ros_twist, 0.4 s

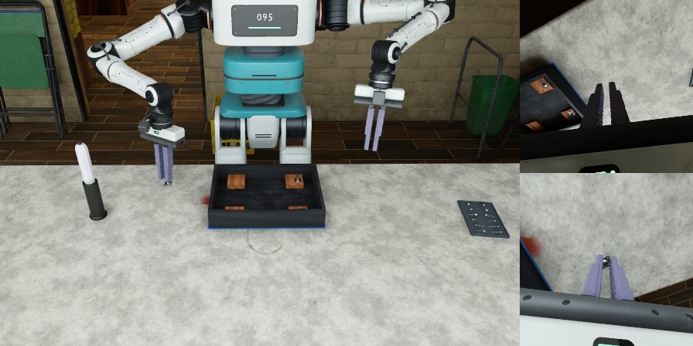R 431 -304 34, 7 -4 -100, -50 -87 0, 14. L 454 298 149, 26 -7 -96, 26 96 0, 12. Base. Camera 1538 -31 781, -83 1 -56, 1 100 0

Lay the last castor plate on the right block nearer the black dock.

right_twist: {linear: {x: -0.002, y: 0.002, z: -0.029}, angular: {x: 0.00, y: 0.00, z: 0.00}}
right_gripper: {position: 0.014}
left_twist: {linear: {x: 0.000, y: 0.000, z: 0.000}, angular: {x: 0.00, y: 0.00, z: 0.00}}
left_gripper: {position: 0.012}
cmd_vel: {linear: {x: 0.000, y: 0.000}, angular: {z: 0.000}}
